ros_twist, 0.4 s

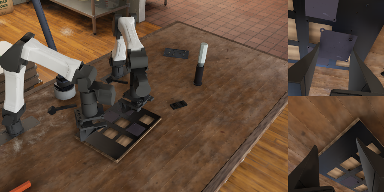R 329 -169 77, 1 0 -100, -87 49 -1, 75. L 355 68 74, 1 -2 -100, -7 100 -2, 60. Camera 1034 -653 883, -51 62 -60, 75 66 4

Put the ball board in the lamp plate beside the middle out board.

right_twist: {linear: {x: -0.015, y: -0.224, z: 0.012}, angular: {x: 0.01, y: 0.00, z: -0.60}}
right_gripper: {position: 0.075}
left_twist: {linear: {x: 0.007, y: -0.094, z: -0.061}, angular: {x: 0.02, y: 0.03, z: 0.06}}
left_gripper: {position: 0.057}
